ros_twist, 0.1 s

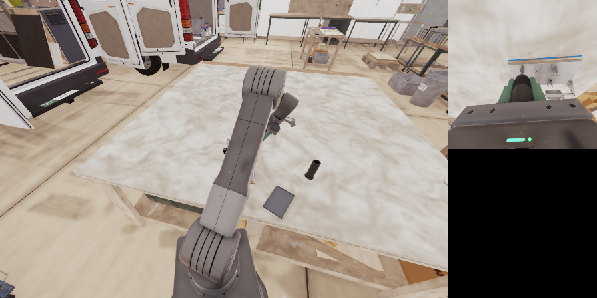R 606 -315 151, 13 36 -92, -98 19 -6, 32. Base. Camera -85 -13 736, 72 -10 -68, -13 -99 0

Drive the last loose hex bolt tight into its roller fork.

twist: {linear: {x: 0.011, y: 0.003, z: 0.000}, angular: {x: 0.00, y: 0.00, z: 0.00}}
gripper: {position: 0.000}
cmd_vel: {linear: {x: 0.000, y: 0.000}, angular: {z: 0.00}}
